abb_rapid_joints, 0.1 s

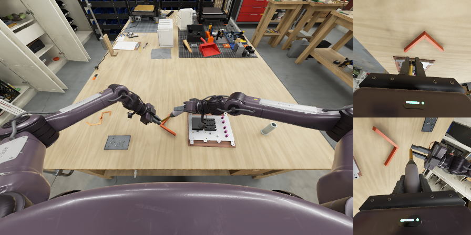R joints 78 52 -101 108 -18 0 127, 524 -13 226, 35 75 -56, -34 66 67, 36. L joints 63 43 -78 83 -61 9 34, 517 107 120, 0 -55 -83, 100 0 -1, 15. Torso joints 781. Base. Head 0 55. Camera 129 0 721, 57 0 -82, 0 -100 0
T_ROB_R: MoveAbsJ [78.1,51.8,-101.4,108.5,-17.9,0.0,127.3], vmax, fine, tool0;
T_ROB_R: g_MoveTo 36.4;
T_ROB_L: MoveAbsJ [62.5,43.2,-78.2,82.9,-60.6,9.1,34.3], vmax, fine, tool0;
T_ROB_L: g_MoveTo 14.7;
Set_torso [781.4];
Set_base [0.0,0.0,0.0];
Set_head [-0.1,54.9];

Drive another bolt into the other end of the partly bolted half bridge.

T_ROB_R: MoveAbsJ [78.7,52.8,-101.1,109.4,-18.8,-0.3,127.8], vmax, fine, tool0;
T_ROB_R: g_MoveTo 0.0;
T_ROB_L: MoveAbsJ [62.8,45.3,-77.4,84.7,-61.4,9.5,34.9], vmax, fine, tool0;
T_ROB_L: g_MoveTo 8.7;
Set_base [0.0,0.1,0.0];
